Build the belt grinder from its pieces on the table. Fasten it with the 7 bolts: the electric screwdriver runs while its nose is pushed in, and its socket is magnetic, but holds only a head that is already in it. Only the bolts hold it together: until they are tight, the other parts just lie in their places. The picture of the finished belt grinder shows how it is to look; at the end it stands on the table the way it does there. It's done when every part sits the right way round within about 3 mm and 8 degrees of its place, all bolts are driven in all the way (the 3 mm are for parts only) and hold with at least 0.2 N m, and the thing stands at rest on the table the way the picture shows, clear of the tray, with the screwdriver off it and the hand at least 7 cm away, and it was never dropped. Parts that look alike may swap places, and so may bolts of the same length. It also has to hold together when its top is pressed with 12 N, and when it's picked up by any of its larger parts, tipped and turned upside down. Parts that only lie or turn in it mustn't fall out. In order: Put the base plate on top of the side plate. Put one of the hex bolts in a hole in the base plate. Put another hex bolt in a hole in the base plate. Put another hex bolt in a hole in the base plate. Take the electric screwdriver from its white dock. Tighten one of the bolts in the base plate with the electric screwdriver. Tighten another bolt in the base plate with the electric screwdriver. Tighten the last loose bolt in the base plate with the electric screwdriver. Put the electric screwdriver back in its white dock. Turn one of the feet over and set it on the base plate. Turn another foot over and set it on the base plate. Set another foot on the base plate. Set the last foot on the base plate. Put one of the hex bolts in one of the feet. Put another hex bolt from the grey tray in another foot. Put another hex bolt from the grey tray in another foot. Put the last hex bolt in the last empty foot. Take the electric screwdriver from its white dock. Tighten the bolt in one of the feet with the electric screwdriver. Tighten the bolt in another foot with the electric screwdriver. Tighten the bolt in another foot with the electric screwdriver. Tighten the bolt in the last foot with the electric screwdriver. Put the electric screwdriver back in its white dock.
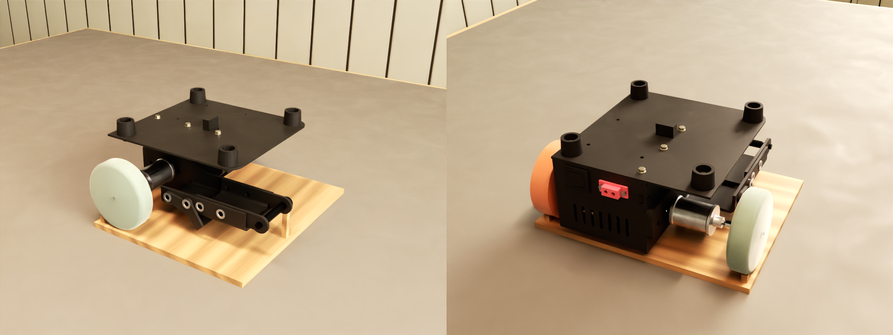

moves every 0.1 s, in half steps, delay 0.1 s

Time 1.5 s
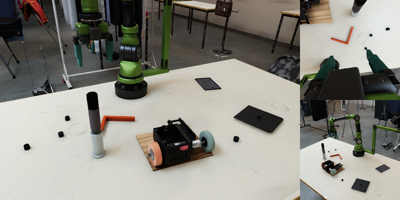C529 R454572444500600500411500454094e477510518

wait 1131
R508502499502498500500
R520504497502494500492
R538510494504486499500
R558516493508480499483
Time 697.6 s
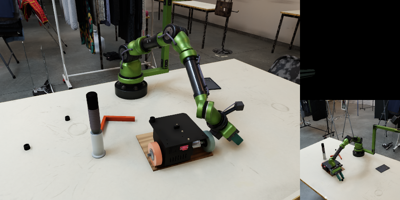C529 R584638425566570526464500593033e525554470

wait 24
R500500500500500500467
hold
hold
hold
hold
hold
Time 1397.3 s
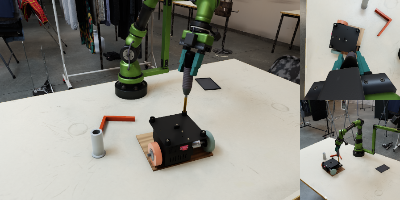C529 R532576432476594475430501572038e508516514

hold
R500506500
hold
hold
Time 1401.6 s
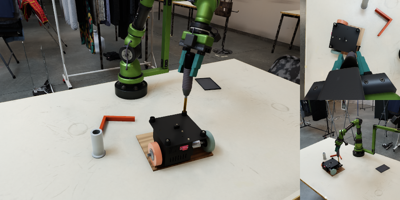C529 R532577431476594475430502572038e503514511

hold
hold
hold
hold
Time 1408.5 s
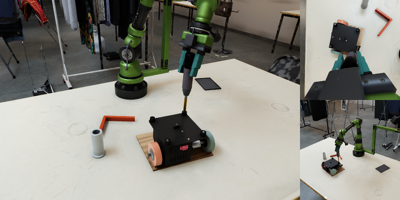C529 R532577431476594475430502572038e503514511

hold
hold
hold
hold
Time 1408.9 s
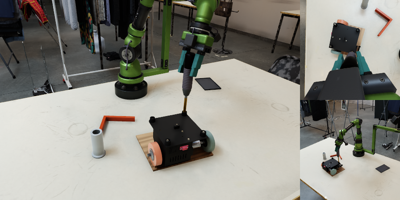C529 R532577431476594475430502572038e503514511

hold
hold
hold
hold
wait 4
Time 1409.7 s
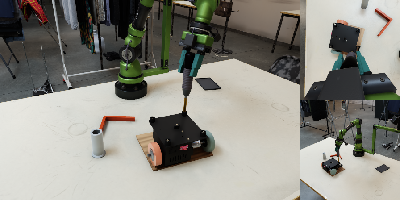C529 R532577431476594475430502572038e503514511

hold
hold
hold
hold
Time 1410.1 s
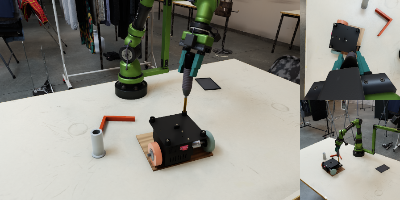C529 R532577431476594475430502572038e503514511

hold
hold
hold
hold
hold
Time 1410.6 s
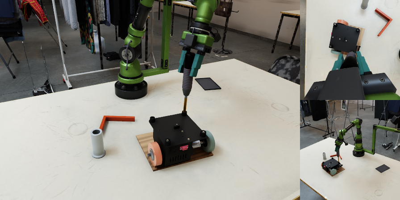C529 R532577431476594475430502572038e503514511

hold
hold
hold
hold
hold
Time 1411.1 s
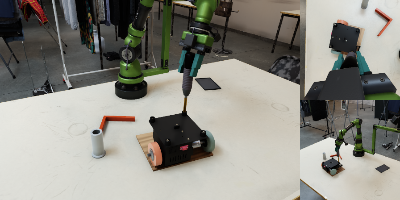C529 R532577431476594475430502572038e503514511

hold
hold
hold
hold
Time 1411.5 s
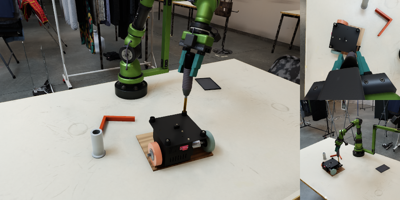C529 R532577431476594475430502572038e503514511

hold
hold
hold
hold
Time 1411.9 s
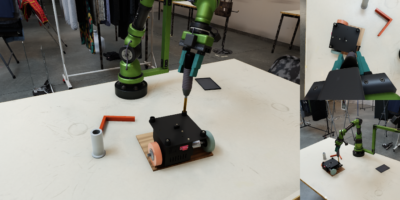C529 R532577431476594475430502572038e503514511

hold
hold
hold
hold
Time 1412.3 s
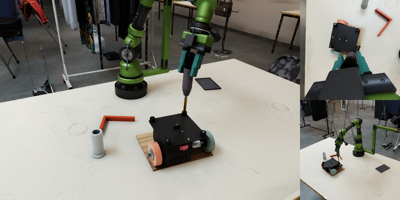C529 R532577431476594475430502572038e503514511

hold
hold
hold
hold
hold
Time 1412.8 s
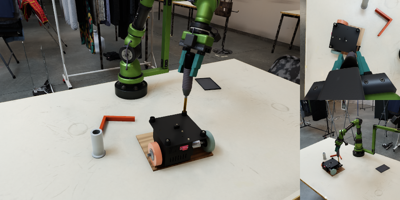C529 R532577431476594475430502572038e503514511

hold
hold
hold
hold
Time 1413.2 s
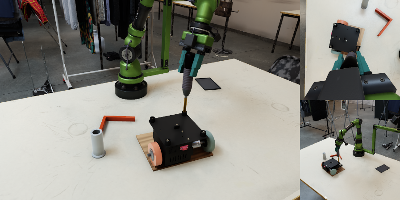C529 R532577431476594475430502572038e504514511

hold
hold
hold
hold
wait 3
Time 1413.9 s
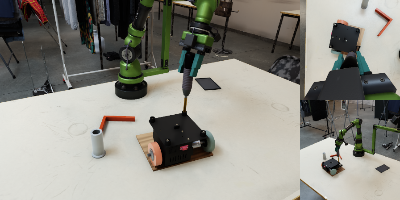C529 R532577431476594475430502572038e503514511

hold
hold
hold
hold
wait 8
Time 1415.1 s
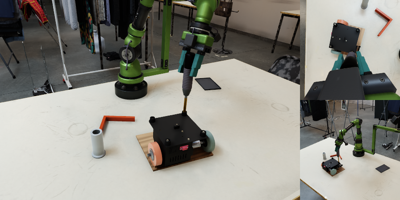C529 R532577431476594475430502572038e503514511

hold
hold
hold
hold
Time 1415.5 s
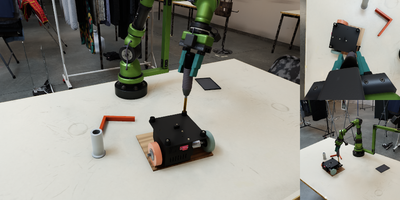C529 R532577431476594475430502572038e503514511

hold
hold
hold
hold
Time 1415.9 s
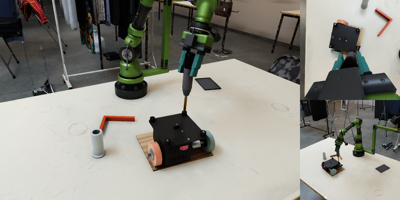C529 R532577431476594475430502572038e503514511

hold
hold
hold
hold
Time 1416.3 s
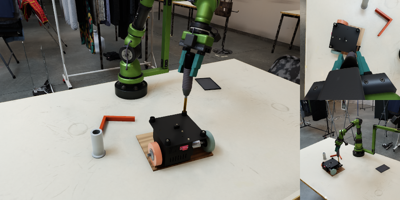C529 R532577431476594475430502572038e503514511

hold
hold
hold
hold
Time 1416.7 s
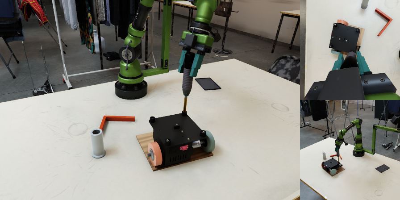C529 R532577431476594475430502572038e503514511

hold
hold
hold
hold
hold
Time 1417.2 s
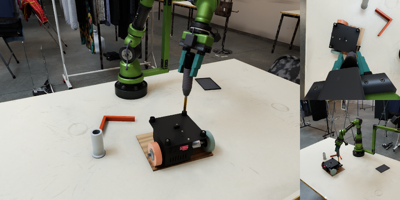C529 R532577431476594475430502572038e503514511

hold
hold
hold
hold
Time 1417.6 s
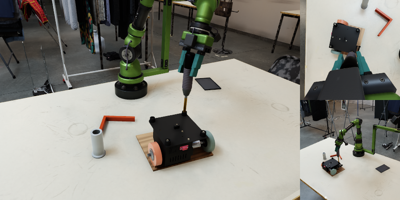C529 R532577431476594475430502572038e503514511

hold
hold
hold
hold
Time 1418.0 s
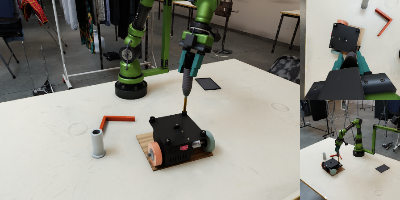C529 R532577431476594475430502572038e503514511

hold
hold
hold
hold
